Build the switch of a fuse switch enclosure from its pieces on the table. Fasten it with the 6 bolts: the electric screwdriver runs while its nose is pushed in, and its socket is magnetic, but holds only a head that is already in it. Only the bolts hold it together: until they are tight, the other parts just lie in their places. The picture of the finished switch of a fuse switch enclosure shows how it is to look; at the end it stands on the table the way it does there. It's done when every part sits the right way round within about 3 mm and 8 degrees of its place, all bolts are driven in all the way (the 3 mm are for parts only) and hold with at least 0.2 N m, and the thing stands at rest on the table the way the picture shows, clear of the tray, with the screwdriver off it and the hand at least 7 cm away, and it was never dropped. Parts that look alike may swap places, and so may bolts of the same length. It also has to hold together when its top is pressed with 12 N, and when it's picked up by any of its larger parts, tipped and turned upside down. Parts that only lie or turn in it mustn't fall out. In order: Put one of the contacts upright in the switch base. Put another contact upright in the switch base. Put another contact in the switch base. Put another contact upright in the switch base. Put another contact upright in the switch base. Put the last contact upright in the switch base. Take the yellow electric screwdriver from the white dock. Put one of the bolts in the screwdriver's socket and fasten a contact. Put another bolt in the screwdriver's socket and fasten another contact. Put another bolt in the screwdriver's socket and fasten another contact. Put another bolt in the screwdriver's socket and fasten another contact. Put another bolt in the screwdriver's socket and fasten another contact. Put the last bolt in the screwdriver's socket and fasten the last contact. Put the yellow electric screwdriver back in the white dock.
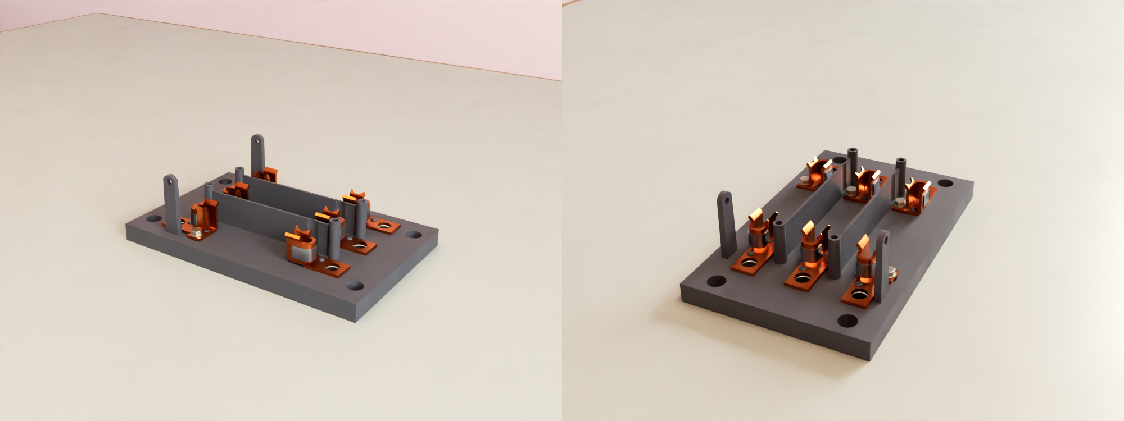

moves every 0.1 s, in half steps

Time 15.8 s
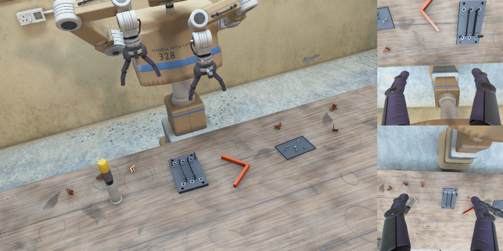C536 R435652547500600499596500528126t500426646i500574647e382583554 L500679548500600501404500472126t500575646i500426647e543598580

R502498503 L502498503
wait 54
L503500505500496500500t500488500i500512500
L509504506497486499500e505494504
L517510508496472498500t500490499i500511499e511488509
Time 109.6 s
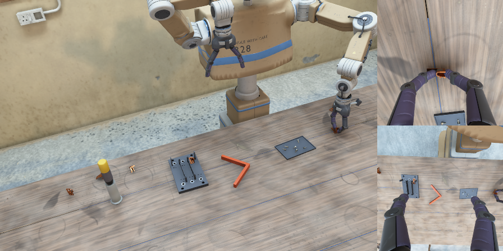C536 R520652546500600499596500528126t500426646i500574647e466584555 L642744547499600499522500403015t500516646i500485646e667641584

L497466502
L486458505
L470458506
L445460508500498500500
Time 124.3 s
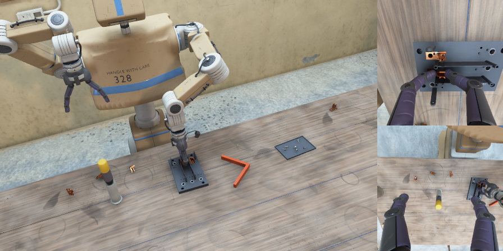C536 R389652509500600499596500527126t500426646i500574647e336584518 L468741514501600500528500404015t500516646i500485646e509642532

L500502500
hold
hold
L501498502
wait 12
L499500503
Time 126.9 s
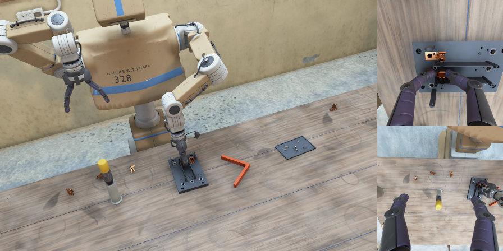C536 R389652509500600499596500527126t500426646i500574647e336584518 L468741514502600501528500404017t500517646i500484647e507642531

Lt500506500i500493500
Lt500505500
hold
hold
hold
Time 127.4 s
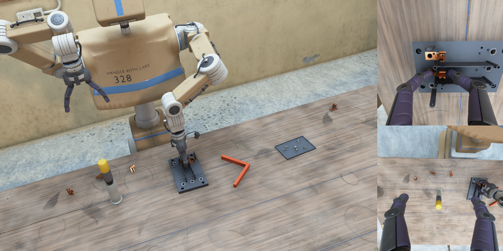C536 R389652509500600499596500527126t500426646i500574647e336584518 L468741514502600501528500404030t500523646i500477647e507642531

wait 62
L502494503
L502488503
L499476503
L498464501
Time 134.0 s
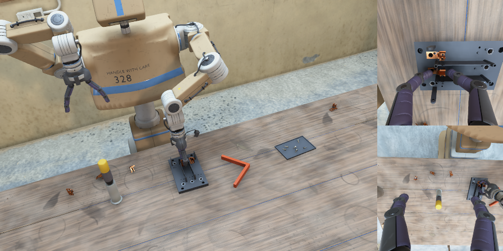C536 R389652509500600499596500527126t500426646i500574647e336584518 L468738514502600500528500404030t500523646i500477647e508641531

L498454501
L501448502
L501446502
L500450500
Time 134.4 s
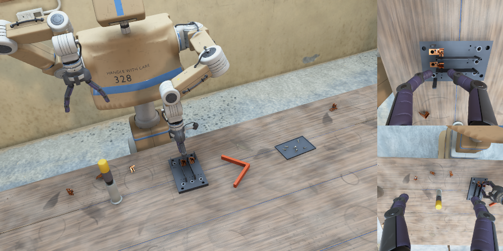C536 R389652509500600499596500527126t500426646i500574647e336584518 L467728514502600500528500404030t500523646i500477647e509634532

L499462503
L501476504
L502486503
hold
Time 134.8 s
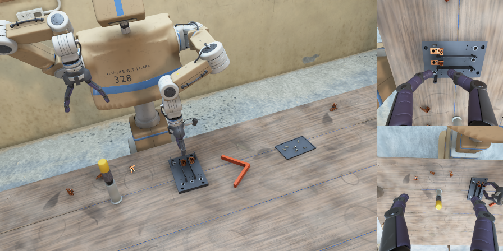C536 R389652509500600499596500527126t500426646i500574647e336584518 L467724514502600500528500404030t500523646i500477647e510631532

hold
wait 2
B500501500
B500505500
B500512500
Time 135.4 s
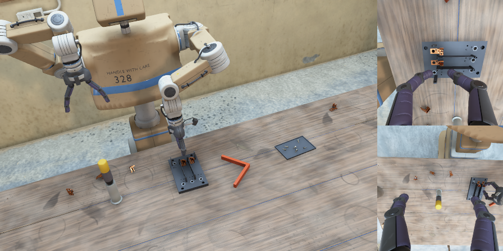C536 R389653509500600499596500527126t500426646i500574647e336584518 L468724514502600501528500404030t500523646i500477647e511631532

B500520500
B500529500
B500537500
B500544500
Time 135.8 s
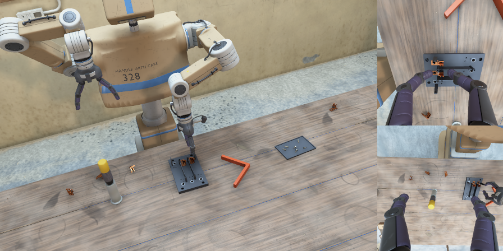C536 R398652512500600499596500527126t500426646i500574647e348584521 L477724517502600501528500404030t500523646i500477647e522631535

B500550500
B500555500
B500561500
B500566500
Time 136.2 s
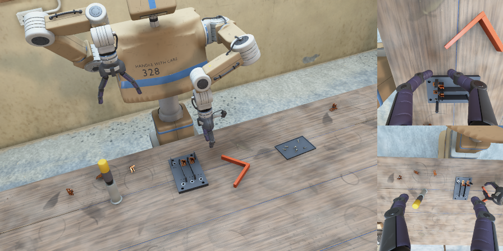C536 R419652517500600499596500527126t500426646i500574647e369584527 L497724522502600501528500404030t500523646i500477647e543631541

B500571501
B500572501
B500575500
B500576500
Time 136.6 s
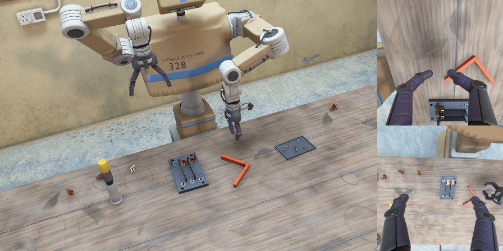C536 R447652525500600499596500527126t500426646i500574647e398584536 L525724530502600501528500404030t500523646i500477647e572631550

B500574500
B500575500
B500573500
B500569501
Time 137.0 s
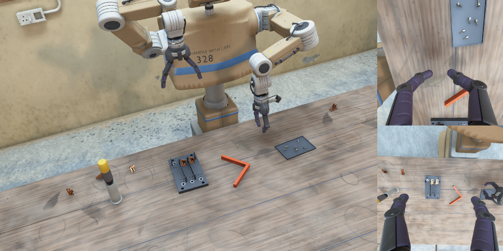C536 R481652535500600499596500527126t500426646i500574647e427584544 L559724540502600501528500404030t500523646i500477647e601631558

B500565501
B500561500
B500555500
B500549500
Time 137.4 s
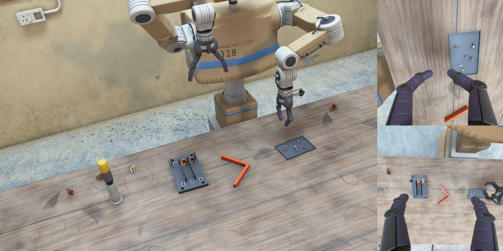C536 R505652542500600499596501527126t500426646i500574647e451584551 L584724547502600500529500404030t500523646i500477647e626631565

B500544500
B500536500
B500529500
B500521500
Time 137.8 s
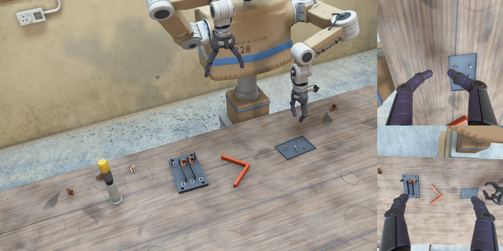C536 R519652546500600499596501527126t500426646i500574647e467584555 L598724551502600501529500404030t500523646i500477647e641631569

B500513500
hold
hold
hold
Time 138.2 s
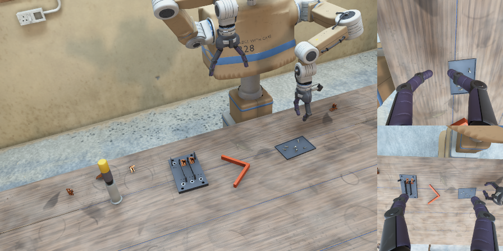C536 R523652547500600499596500527126t500426646i500574647e470584556 L602724552502600501529500404030t500523646i500477647e644631570

hold
hold
hold
hold
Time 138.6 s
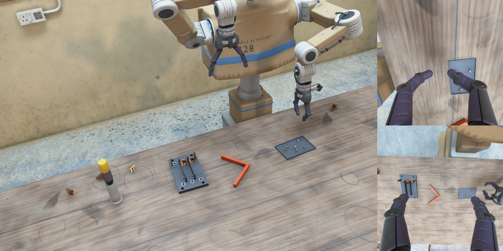C536 R523652547500600499596500527126t500426646i500574647e470584556 L602724552502600501529500404030t500523646i500477647e644631570

hold
hold
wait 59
L504498507500502500500t500501500i500499500
L515500514500510500500e512490504
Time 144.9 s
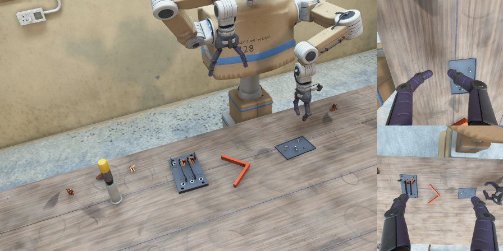C536 R523652547500600499596500527126t500426646i500574647e470584556 L602724553502600501527500404030t500524646i500477647e644631570

L530502526500520500500
L550504541501532502500t500501500
L564506551501542502500
L575510558501548502500
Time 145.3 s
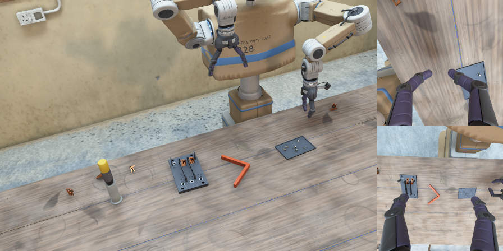C536 R523652547500600499596500527126t500426646i500574647e470584556 L611725559501600500507500400032t500524646i500476647e654629574

L578510558501550502500
L583510562501554502500
L585510566501558502500e580498554
Re502498496 L585510566501558502500
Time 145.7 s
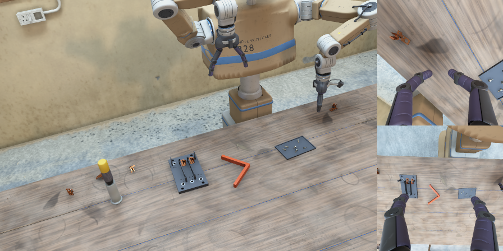C536 R523652547500600499596500527126t500426646i500574647e470584556 L630728574500600500464500407032t500525646i500476647e670629584

L586510567500558500500
L585512568500558500500
L579508563500556500500
L572514557500550500500e563526597
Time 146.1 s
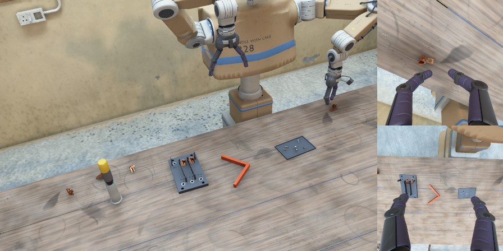C536 R523652547500600499596500527126t500426646i500574647e470584556 L646731587499600500430499428032t500525646i500476647e687631601

L557516546500540500500
L545522535500530500500
L527524523502520499500e516526538
L512522511
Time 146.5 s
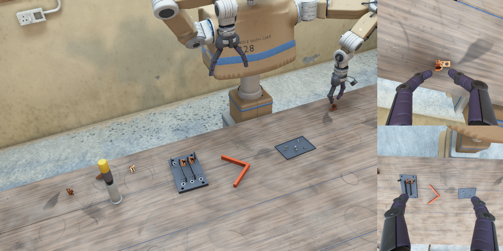C536 R524652547500600499596500527126t500426646i500574647e470584556 L655736593499600501418500443032t500525646i500476647e694637616

L502514506
L498506501
hold
hold
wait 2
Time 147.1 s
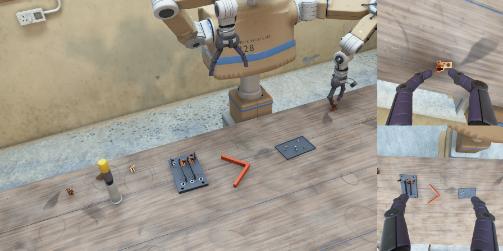C536 R523652547500600499596500527126t500426646i500574647e470584556 L655738593499600501418500443032t500525646i500476647e694639616

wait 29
L497498502
L497504502500502500500
L498510501
L498522501497502499500
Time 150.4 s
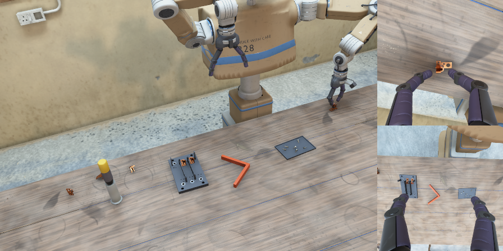C536 R523652547500600499596500527126t500426646i500574647e470584556 L655739593499600501417500444032t500525646i500476647e694640616

L498528501497502499500
L499522503
L498512501
L498504501
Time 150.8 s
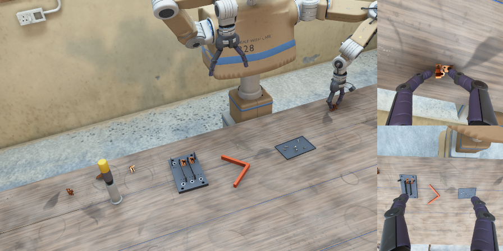C536 R523652547500600499596500527126t500426646i500574647e470584556 L655744593499600500417500445032t500525646i500476647e694643615

L498500501
hold
Lt500494500i500505500
Lt500490500
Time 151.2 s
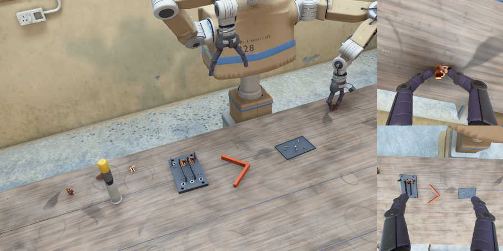C536 R523652547500600499596500527126t500426646i500574647e470584556 L655744593499600500417499445027t500521646i500478647e694643616

Lt500496500i500505500
Lt500496500i500505500
Li500505500
Lt500496499i500504498
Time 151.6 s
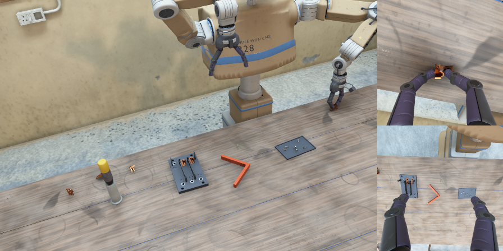C536 R523652547500600499596500527126t500426646i500574647e470584556 L655744593499600500417499445016t500516646i500483647e694643616

Li500504498
Lt500496499i500505498
Li500504499
hold
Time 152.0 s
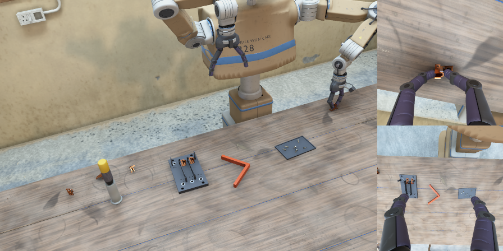C536 R523652547500600499596500527126t500426646i500574647e470584556 L655744593499600500417499445015t500515646i500484646e694643616

hold
Li500505499
hold
hold
hold
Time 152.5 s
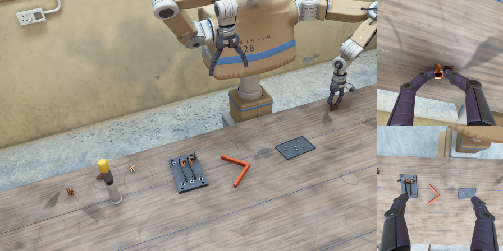C536 R523652547500600499596500527126t500426646i500574647e470584556 L655744593499600500417499445015t500515646i500484646e694643616

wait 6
L498494501
L498486501
L497476499
L494464499500498500500
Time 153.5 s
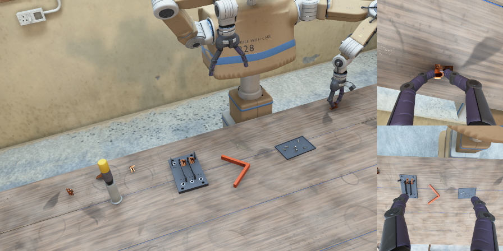C536 R523652547500600499596500527126t500426646i500574647e470584556 L655741593499600500417499444015t500515646i500484646e694642616

L485456486500490500500
L472456469500480500500
L455460444500468500500
L441472427502458499500
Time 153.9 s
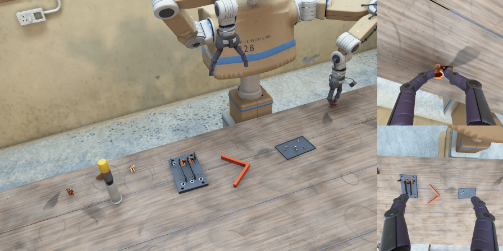C536 R524652547500600499596501527126t500426646i500574647e470584556 L648733585499600499428499431015t500515646i500484646e691637609

L434480417502450499500
L430482414500448500500
L431482416498450501500
L432484418498450501500
